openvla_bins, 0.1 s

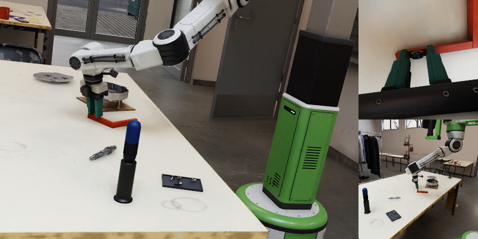R -308 -27 1831, -2 89 45, 79 29 -54, 28. Base. Camera 553, 17 -95 -27

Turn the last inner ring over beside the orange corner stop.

129 128 129 116 124 136 77 128 128 128
